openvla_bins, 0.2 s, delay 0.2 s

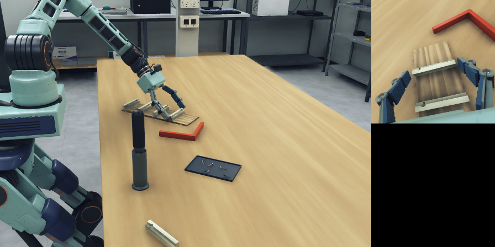R -44 -49 1477, 61 79 -2, -49 35 -80, 114. Base. Camera 1330, 2 -92 -40

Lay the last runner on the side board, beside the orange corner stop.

139 114 109 130 122 129 210 128 128 128
